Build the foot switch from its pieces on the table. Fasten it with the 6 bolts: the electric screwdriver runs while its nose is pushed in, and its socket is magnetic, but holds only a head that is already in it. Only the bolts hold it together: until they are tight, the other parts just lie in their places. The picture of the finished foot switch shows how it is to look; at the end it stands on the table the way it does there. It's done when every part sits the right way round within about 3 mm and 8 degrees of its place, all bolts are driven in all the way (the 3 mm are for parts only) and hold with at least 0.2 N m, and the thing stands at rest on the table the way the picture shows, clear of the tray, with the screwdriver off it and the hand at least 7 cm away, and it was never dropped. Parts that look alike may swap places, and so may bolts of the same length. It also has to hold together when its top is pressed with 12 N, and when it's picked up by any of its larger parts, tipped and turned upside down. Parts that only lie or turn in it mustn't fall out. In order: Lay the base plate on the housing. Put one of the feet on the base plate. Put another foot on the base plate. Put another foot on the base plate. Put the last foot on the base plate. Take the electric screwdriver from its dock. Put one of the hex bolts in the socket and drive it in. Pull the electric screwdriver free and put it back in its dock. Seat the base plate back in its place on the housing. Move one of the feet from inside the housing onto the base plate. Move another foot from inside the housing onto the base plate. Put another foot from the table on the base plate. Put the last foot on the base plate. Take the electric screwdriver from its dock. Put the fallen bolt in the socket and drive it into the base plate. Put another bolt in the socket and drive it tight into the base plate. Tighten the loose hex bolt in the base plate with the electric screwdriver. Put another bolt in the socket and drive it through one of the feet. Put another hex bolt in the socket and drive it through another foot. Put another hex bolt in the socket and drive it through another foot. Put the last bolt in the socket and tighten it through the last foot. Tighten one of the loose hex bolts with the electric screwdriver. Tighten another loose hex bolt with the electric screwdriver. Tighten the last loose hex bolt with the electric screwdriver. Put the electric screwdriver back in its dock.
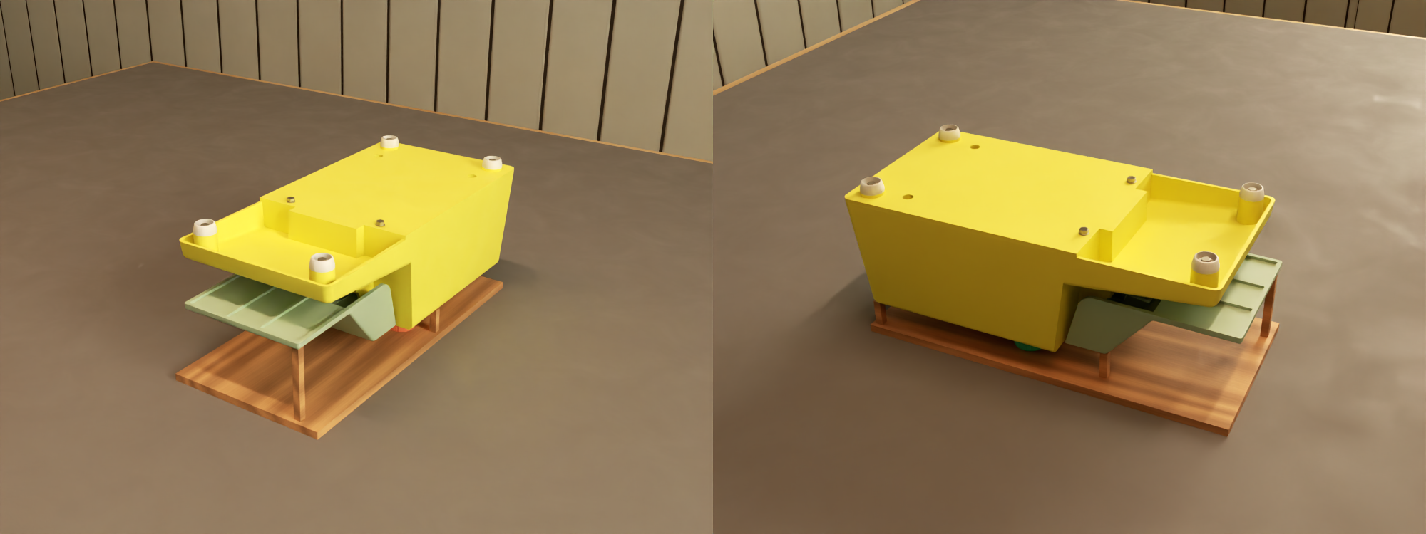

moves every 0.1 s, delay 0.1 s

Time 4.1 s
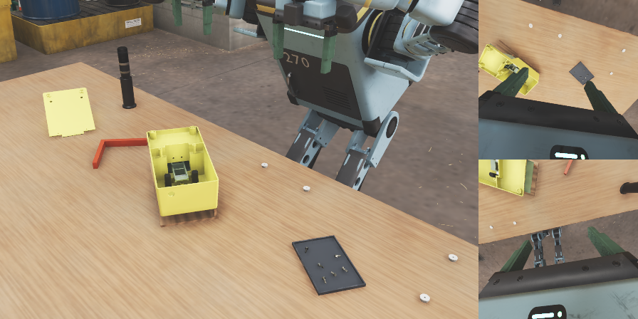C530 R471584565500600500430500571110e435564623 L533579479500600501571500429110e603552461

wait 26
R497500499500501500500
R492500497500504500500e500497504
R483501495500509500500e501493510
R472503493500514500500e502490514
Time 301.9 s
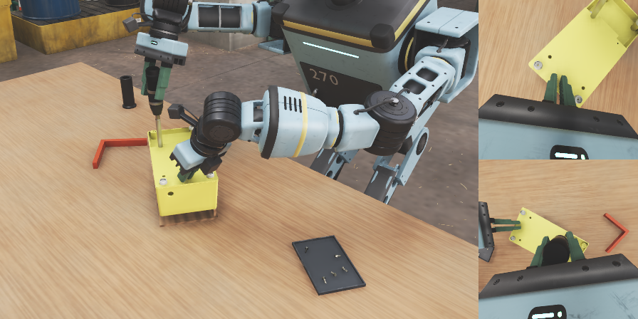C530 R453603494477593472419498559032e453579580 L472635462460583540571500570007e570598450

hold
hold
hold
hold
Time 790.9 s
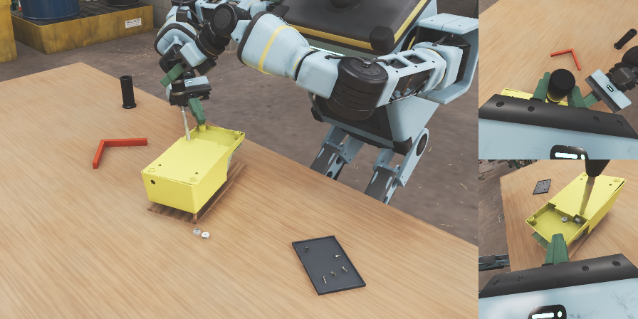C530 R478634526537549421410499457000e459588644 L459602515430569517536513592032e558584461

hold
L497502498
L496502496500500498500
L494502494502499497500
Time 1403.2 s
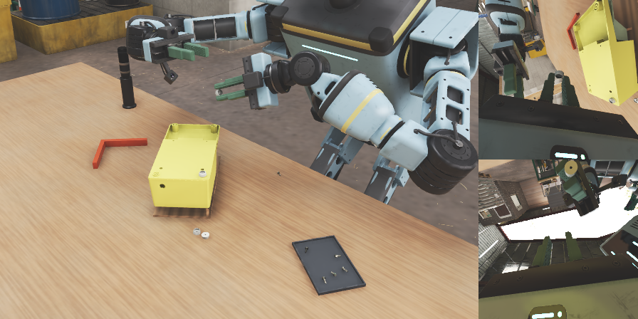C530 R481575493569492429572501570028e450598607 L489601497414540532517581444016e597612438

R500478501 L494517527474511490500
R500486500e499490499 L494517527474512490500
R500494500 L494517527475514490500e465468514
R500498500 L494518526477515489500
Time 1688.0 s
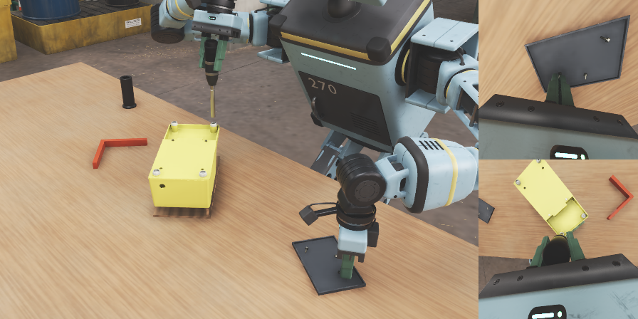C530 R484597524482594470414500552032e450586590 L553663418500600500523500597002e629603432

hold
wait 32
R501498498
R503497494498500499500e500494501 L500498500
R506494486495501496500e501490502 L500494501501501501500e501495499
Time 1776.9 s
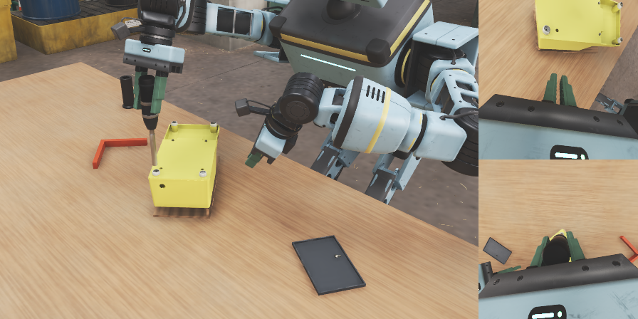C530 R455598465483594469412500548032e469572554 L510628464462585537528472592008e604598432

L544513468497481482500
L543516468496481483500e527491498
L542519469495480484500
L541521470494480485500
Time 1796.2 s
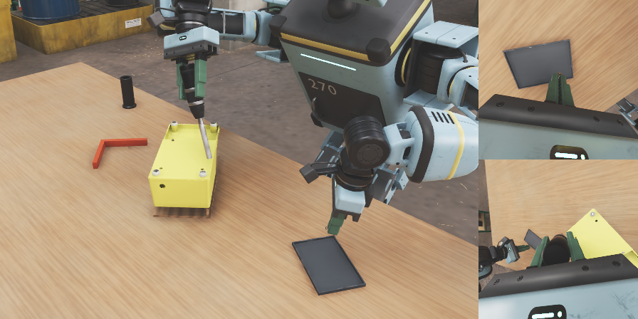C530 R480593470504582443421537548032e458579569 L548648435484598515520488597003e633596432

R545517504487501483500 L478480521505525518500
R541520499488501484500 L477481522504524518500
R534519496490501487500 L478484521503520516500
R527517495493500490500 L482488518503515514500
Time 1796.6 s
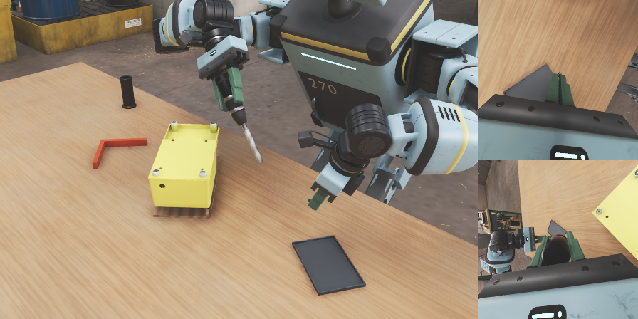C530 R500600472520566428434564540032e454592574 L538638444468590531557491582003e632597431

R518513496496499493500 L487491514502510510500
R510509496 L491495509501506505500
R505505497499500499500 L495498505500503502500
hold
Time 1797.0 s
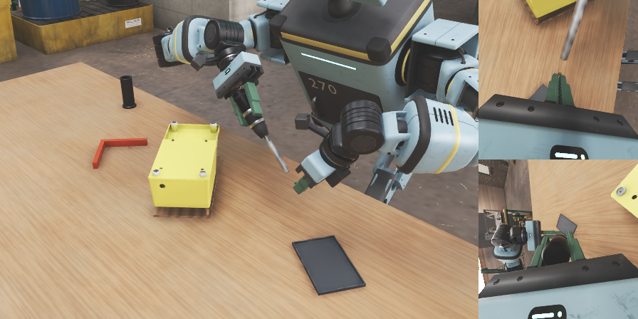C530 R509606470527558424441573535032e455600573 L532634450461583540570499571003e630599431

hold
hold
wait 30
R500500500
R502502499
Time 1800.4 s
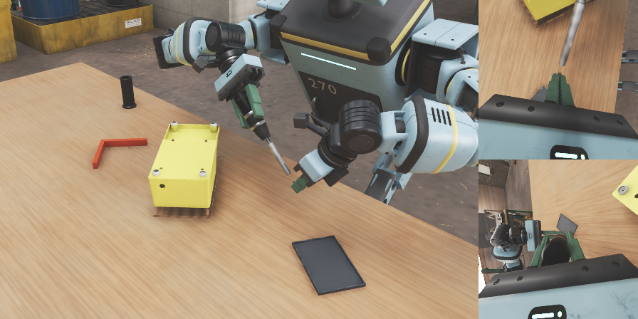C530 R509606469527558423441573534032e455600573 L531634450461583540571499570003e629599431

R504504498
R505505496
R504506496
R504505497 L500499500
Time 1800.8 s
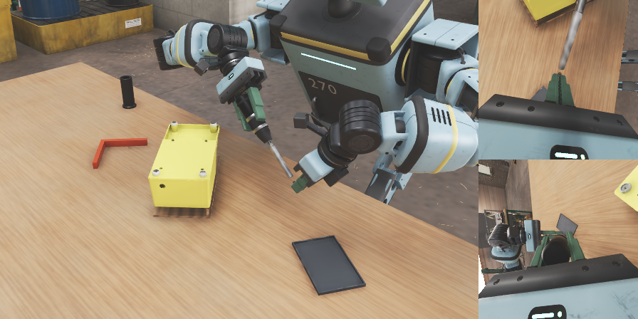C530 R510608468527558423441573534032e456601572 L531634450461583540571499570003e629599431

R503504498
R502502498
R502503498
R503503497
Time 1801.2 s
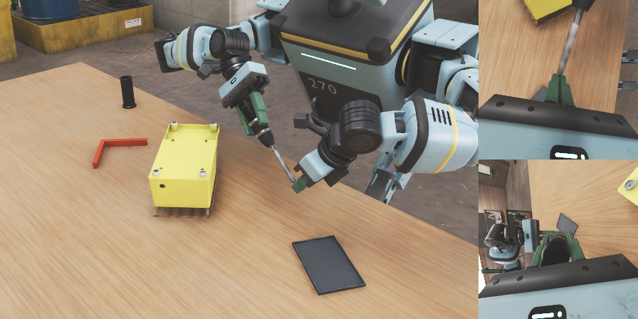C530 R511610467527558423441573534032e456602571 L532634450461583540571499571003e629599431

R504503497
R504503497
R504503497
hold
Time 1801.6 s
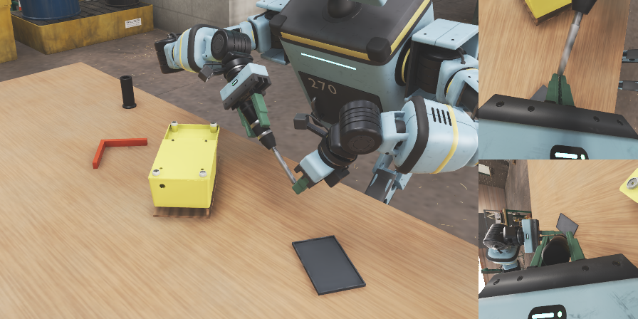C530 R512610466527558423441573534032e457603570 L532635450462584539571499571003e629599431

hold
hold
R502501498 L498498503
hold
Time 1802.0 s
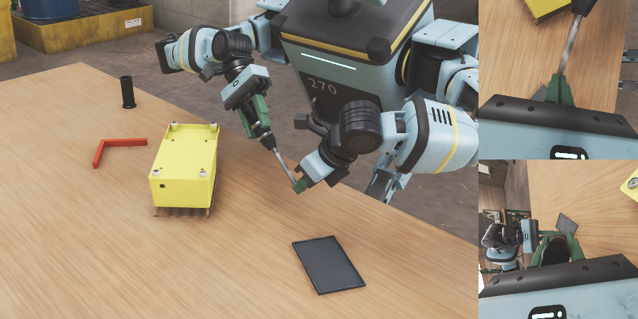C530 R512611466527558423441573534032e457603569 L532635450462584539571499571003e630599431

hold
hold
hold
hold
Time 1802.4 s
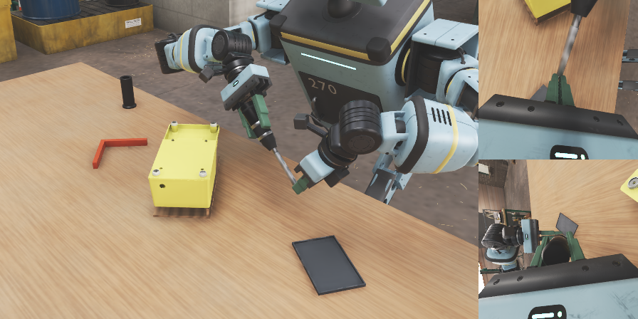C530 R512611466527558423441573534032e457602569 L532635450462584539571499571003e629599431

L498497502
L498498502
hold
L498497503
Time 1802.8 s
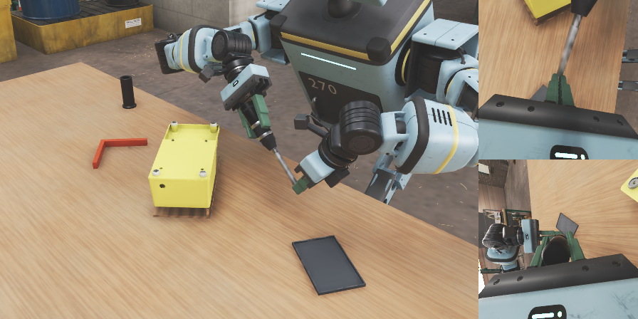C530 R512611466527558423441573535032e457602569 L532635450462584539571499571003e629599431

hold
hold
L498499502
hold
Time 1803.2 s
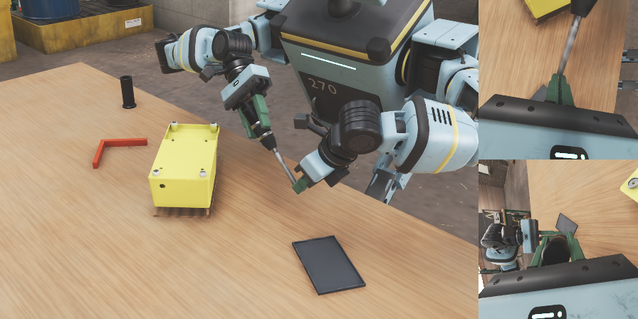C530 R512611466527559424440572535032e457602569 L532635450462584539571499571003e629599431

R502499499
R500499500500500500500 L500500500500500500500
hold
hold
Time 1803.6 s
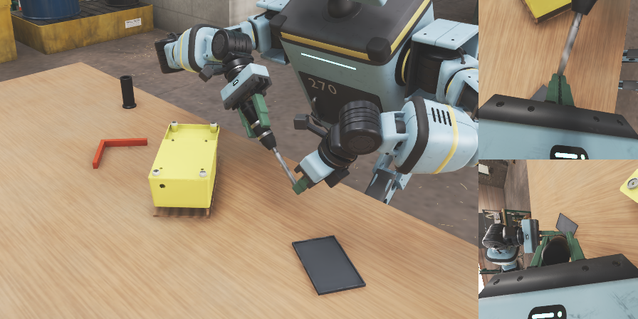C530 R512610466527559424440572535032e457602569 L532635450462584539571499570003e629599431

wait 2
L500498501
L500499501500500500515
L499499501500500500513
hold
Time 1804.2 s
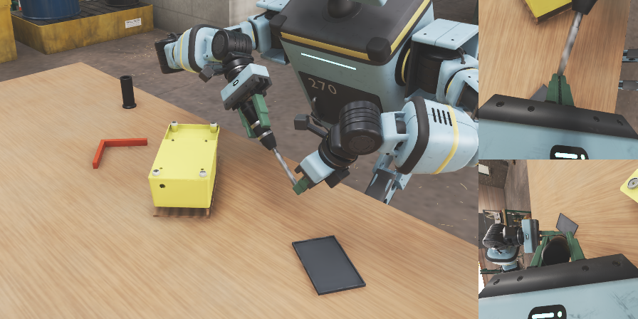C530 R512610466527558423441573535032e457602569 L532635449462584539571499571003e629599431

hold
hold
hold
hold
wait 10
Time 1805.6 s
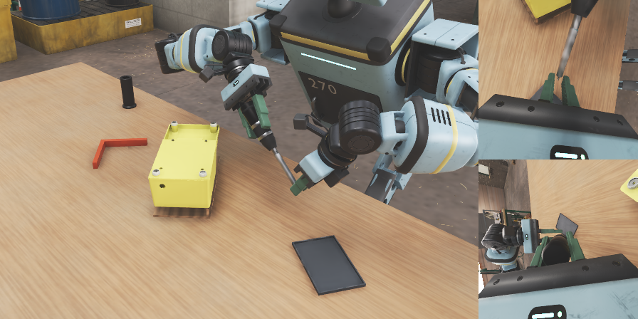C530 R512611466527558423441573535032e457602569 L532635450462584539571499571015e629599431

hold
hold
hold
hold
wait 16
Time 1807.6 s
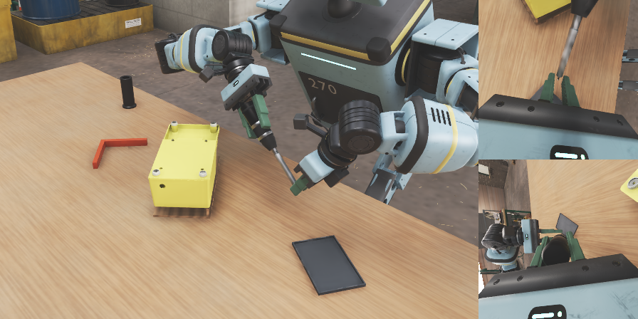C530 R512611466527558423441573535032e457602569 L532635450462584539571499571015e629599431

hold
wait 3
R500499501
R498498502
R496495503501500500500
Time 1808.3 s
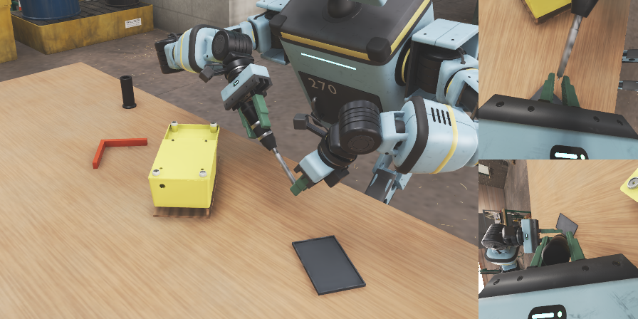C530 R512610466527558423441573535032e457602569 L532635450462584539571499571015e629599431

R492491505504502502500
R488488506507504503500 L501500500
R484485505510506505500 L501502499
R481483504513508507500 L500503500500499501500
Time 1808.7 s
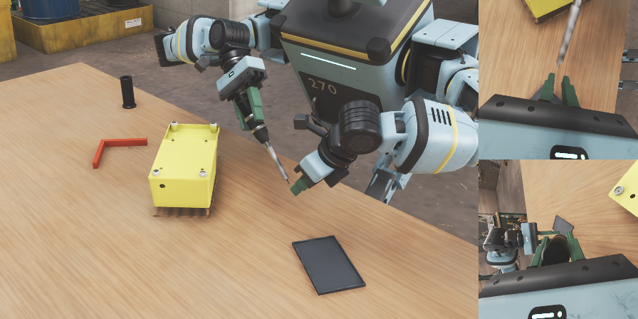C530 R508607468522565427440568543032e456598570 L532635450462584539571499571015e629599431

R478481503515510509500 L495504504500496502500
R478480501516510509500 L488504509500494502500
R477480498517511509500 L479502516500491503500
R476481496517511510500 L472499522501487504497
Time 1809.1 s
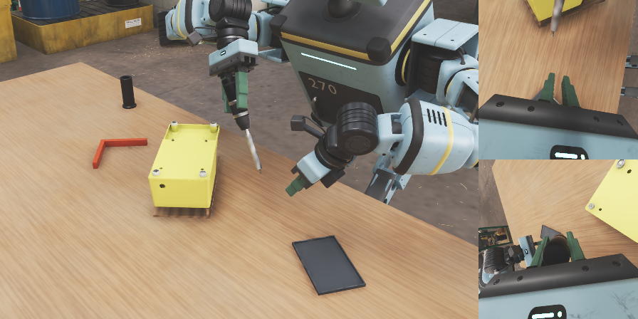C530 R499599469503582443440547565032e460583564 L528636452457583537566501575015e629600431

R476483494516511511500 L467495528501485505509
R476486493516511511500 L463491532501484507497
R477491493515511510500 L462488533501484507500e471495500
R478496493514510509500 L462488532502484507500
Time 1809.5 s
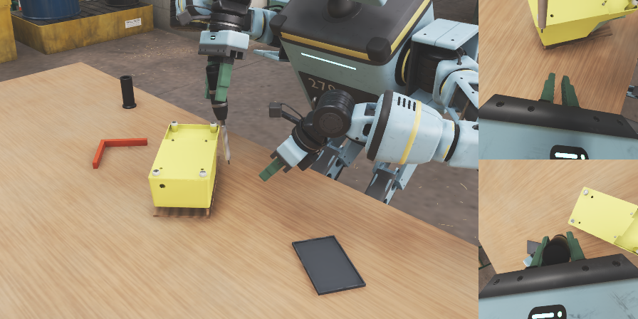C530 R488592467482593467448520583032e470569554 L514634465444578527547504588010e620601431

R482502494511508508500 L461488532503485508500
R486507496508506506500 L462490533503485508500
R492507498504504504500 L462491533503485508500e456503509
R496505499 L462494533503485508500
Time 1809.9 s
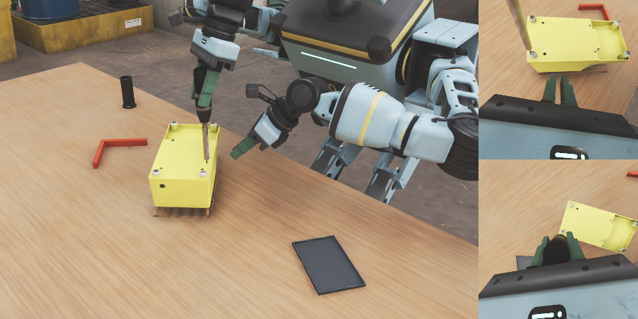C530 R481593465470594484456501590032e480565546 L497629479431571515526505596010e604600433

R499502500501500501500 L464498532504486508503
R499500500 L468502528504487508500
R500500499500500500500 L475507521503490507497
L483509515502493505500e480513513
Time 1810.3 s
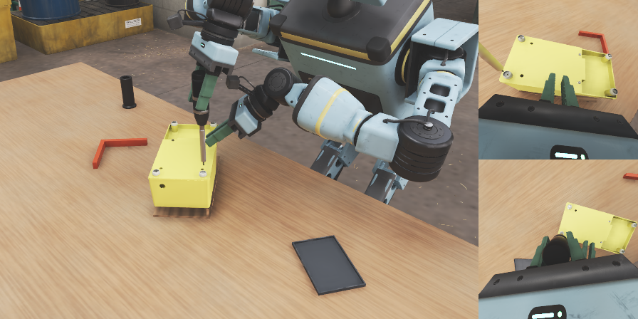C530 R480595464469594485457500590032e481565544 L482629492422562504506501600013e585605439

L491509508501496503500
R501499501 L496507503500498501500
L499504501500499500500
hold
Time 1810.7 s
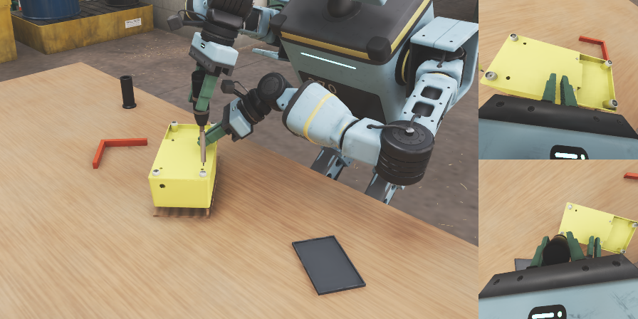C530 R481595464469594485457500590032e481565545 L478633495419559500501500600010e580610443

R500499500 L500500500500500500503
hold
L500500500500500500497
hold
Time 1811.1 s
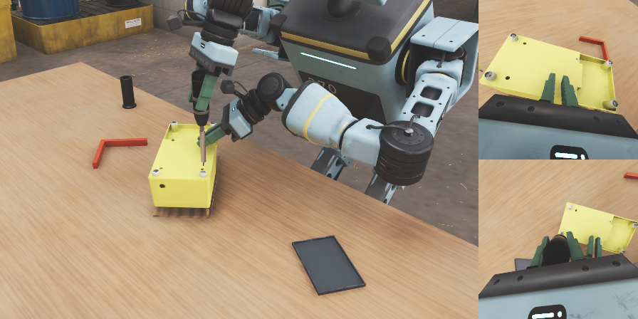C530 R480595464469594485457500590032e481565545 L478633495419559500501500600013e580610443

hold
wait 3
L501500500500500500503
hold
L500500500500500500497
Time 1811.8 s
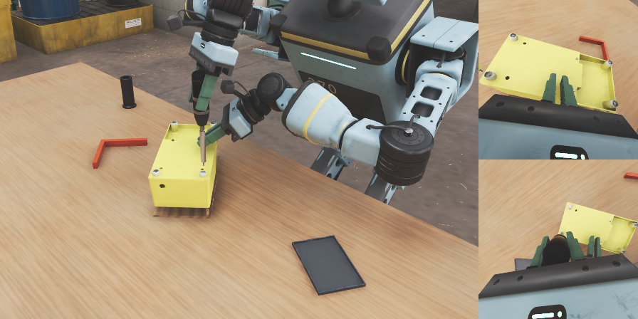C530 R481595464469594485457500590032e481565545 L478633495419559500501500600011e580610443

L500500500500500500497
L500500500500500500497
hold
L500500500500500500503
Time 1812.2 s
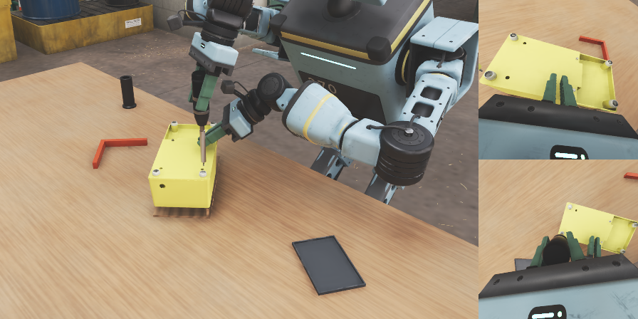C530 R481595464469594485457500590032e481565545 L479633495419559500501500600006e580610443

hold
hold
hold
hold
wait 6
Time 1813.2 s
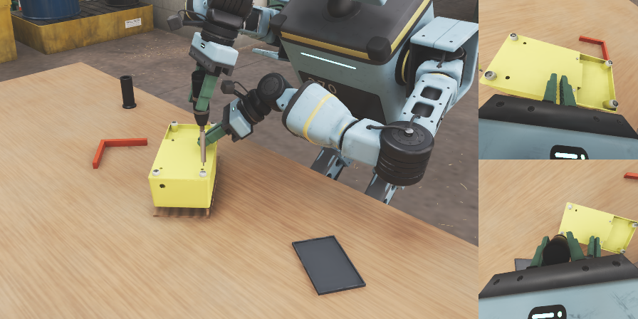C530 R481595464469594485457500590032e481565545 L478633495419559500501500600008e580610443

hold
hold
hold
hold
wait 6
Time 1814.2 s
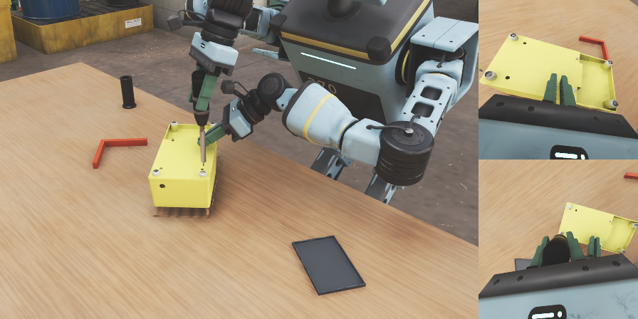C530 R481595464469594485457500590032e481565545 L478633495419559500501500600008e580610443

hold
R500500500
R500502500
R499506500
R499508500
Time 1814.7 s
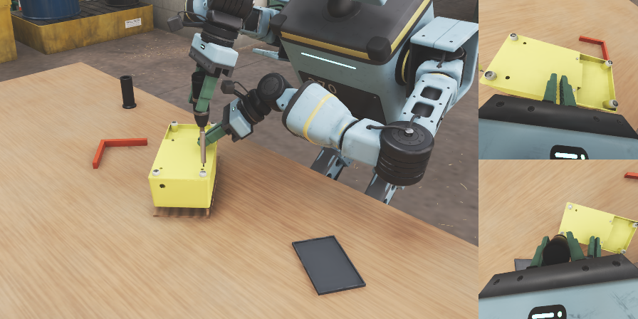C530 R480596464469594485457500590032e480566545 L478633495419559500501500600008e580610443

R499508500
R500506501
R500504501
R500503500
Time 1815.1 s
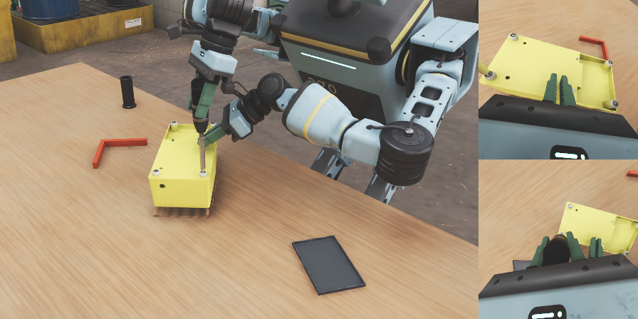C530 R480599464469594485457500590032e479567545 L478633495419559500501500600008e580610443

R500502500
R500501500
R500501500
hold
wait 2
